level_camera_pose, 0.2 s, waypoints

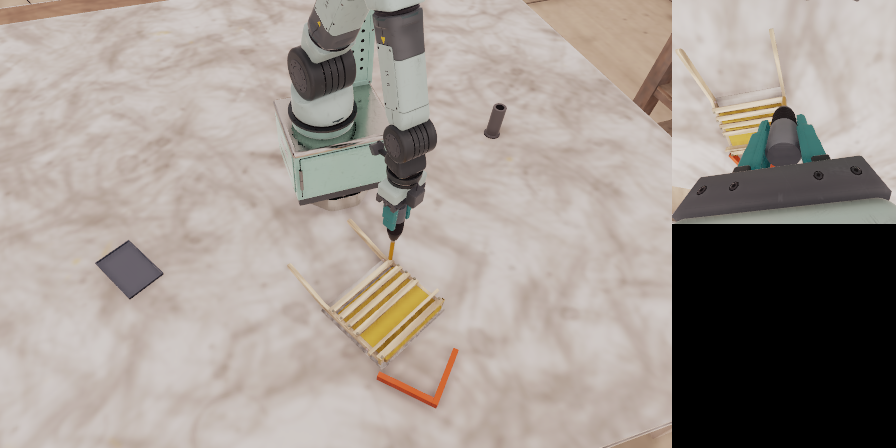R 130 817 668, -1 100 1, 72 0 69, 36. Camera 1010, 0 78 62, 100 0 0
R532704417499600501572500569036

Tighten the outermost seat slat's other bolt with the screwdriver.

R532703417499600501572500569000
